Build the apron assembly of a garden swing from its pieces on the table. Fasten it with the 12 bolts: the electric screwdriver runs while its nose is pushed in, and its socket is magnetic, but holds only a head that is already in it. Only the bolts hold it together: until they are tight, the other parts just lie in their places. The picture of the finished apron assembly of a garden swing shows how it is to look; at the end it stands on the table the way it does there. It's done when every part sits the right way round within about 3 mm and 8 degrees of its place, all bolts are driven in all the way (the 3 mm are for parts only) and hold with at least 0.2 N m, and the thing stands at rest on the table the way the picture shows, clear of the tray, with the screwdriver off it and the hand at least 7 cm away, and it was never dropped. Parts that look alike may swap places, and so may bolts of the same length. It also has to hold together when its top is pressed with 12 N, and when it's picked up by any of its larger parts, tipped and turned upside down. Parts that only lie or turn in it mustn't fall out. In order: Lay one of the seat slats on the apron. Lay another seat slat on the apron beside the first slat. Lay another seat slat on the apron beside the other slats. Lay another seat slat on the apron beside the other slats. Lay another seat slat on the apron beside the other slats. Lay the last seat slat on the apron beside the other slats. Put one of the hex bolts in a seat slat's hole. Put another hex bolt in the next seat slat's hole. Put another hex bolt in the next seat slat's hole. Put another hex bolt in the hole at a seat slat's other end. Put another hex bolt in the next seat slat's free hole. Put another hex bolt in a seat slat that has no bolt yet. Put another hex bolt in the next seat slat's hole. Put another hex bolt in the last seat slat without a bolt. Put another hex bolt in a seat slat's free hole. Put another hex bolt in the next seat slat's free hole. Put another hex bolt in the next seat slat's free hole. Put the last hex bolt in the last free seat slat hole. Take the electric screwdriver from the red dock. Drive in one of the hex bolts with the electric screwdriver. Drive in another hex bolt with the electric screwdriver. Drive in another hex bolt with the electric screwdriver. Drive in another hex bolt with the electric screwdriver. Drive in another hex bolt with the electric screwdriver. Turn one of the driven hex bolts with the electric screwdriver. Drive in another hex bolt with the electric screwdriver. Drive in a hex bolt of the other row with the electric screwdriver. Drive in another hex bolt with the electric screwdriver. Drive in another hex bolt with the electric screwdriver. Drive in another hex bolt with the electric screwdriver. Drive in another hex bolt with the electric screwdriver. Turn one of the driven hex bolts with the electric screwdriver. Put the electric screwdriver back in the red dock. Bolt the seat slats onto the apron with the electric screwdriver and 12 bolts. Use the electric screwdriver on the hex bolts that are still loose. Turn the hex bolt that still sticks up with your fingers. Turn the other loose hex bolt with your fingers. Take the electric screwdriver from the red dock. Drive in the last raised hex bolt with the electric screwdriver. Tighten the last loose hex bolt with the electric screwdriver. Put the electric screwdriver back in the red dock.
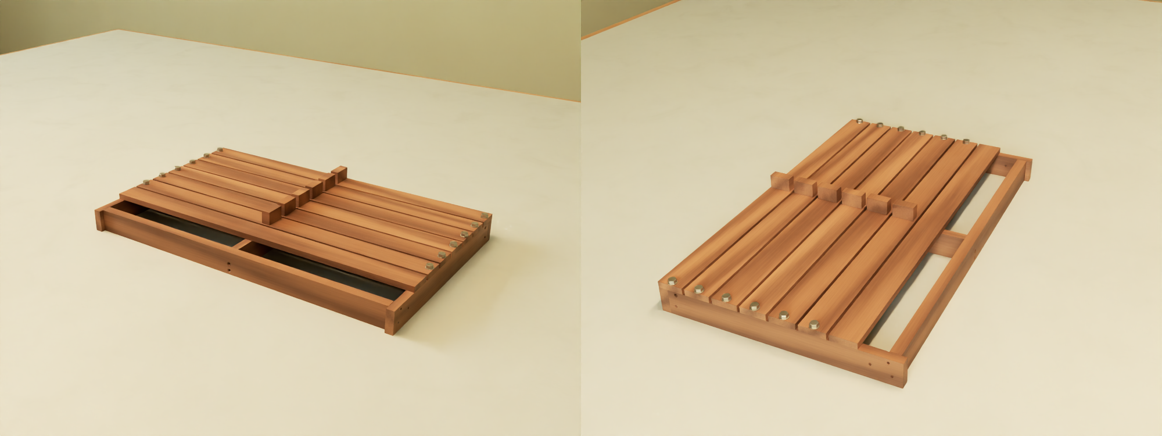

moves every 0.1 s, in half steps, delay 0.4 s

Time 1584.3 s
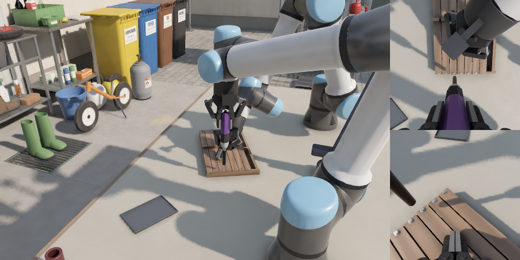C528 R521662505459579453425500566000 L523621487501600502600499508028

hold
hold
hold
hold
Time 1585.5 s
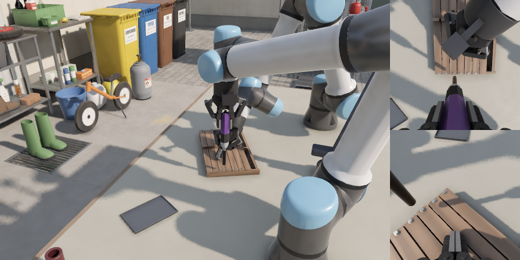C528 R521662505459579454425500566000 L523621487501600502600499508028

hold
hold
hold
hold
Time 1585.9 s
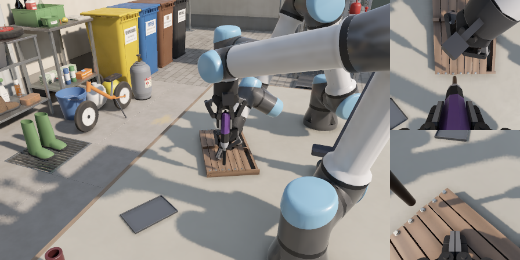C528 R521662505459579454425500566000 L523621487501600502600499508028

hold
hold
hold
hold
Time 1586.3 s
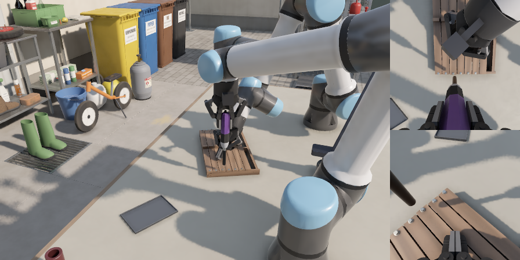C528 R520662505459579454425500566000 L523621487501600502600499508028

hold
hold
R498522501
R498526501
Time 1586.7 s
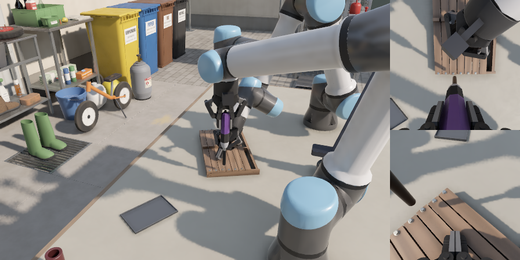C528 R520662505459579454425500566000 L523621487501600502600499508028

R498532501
R498534501
R498536501
hold
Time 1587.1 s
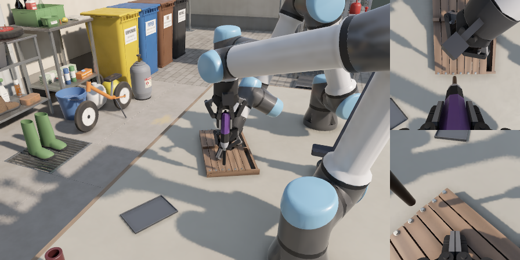C528 R520662505459578453425500566000 L523621487501600502600499508028

hold
hold
R498538501
hold
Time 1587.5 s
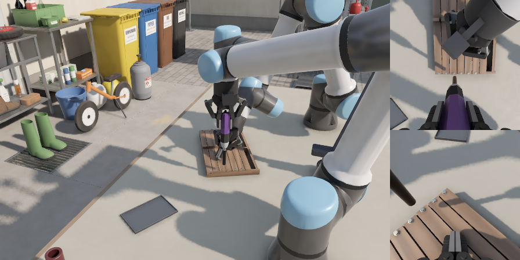C528 R521662505458578453425500566000 L523621487501600502600499508028

hold
hold
R498536501
hold
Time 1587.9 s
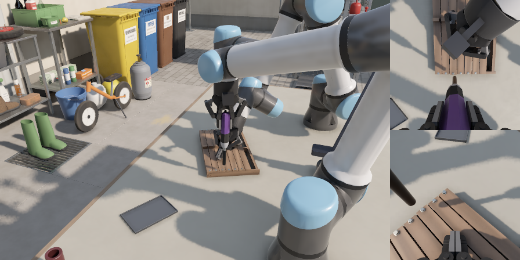C528 R521662505458578453425500566000 L523621487501600502600499508028

R498538501
hold
hold
hold
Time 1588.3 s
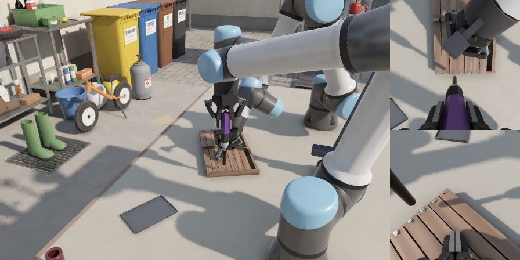C528 R521662505458578453425500566000 L523621487501600502600499508028

R498536501
hold
hold
hold
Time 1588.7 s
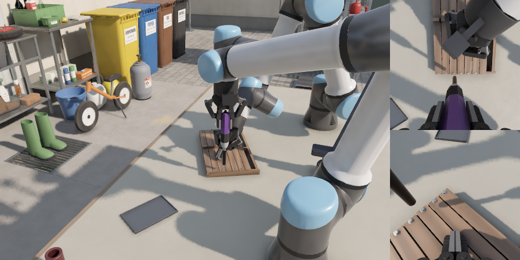C528 R521662505458578453425500566000 L523621487501600502600499508028

hold
hold
hold
hold
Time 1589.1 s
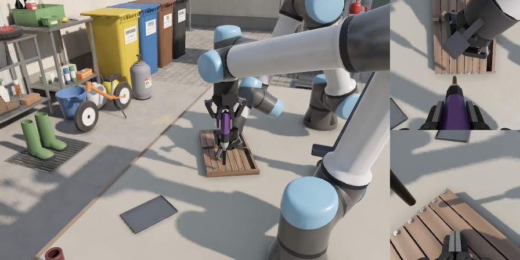C528 R520662505459578453425500566000 L523621487501600502600499508028

hold
hold
hold
hold
